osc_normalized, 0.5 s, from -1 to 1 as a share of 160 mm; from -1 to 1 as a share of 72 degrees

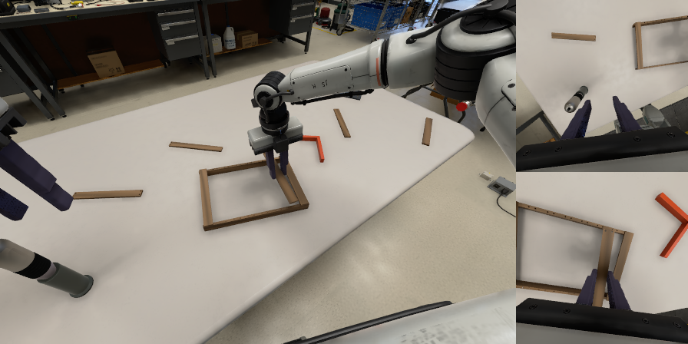R 541 -171 81, 0 -12 -99, 10 -99 12, 24. L 387 261 283, 0 -2 -100, 2 -100 2, 52. Base. Head -13 48. Camera 147 -18 545, 65 -15 -74, -22 -97 0

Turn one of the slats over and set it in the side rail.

[0.034, -0.045, -0.053, -0.073, -0.012, -0.058, 1.00, -0.004, 0.014, 0.001, 0.014, -0.002, -0.012, 0.19, 0.000, 0.000, 0.000, 0.000, 0.000]
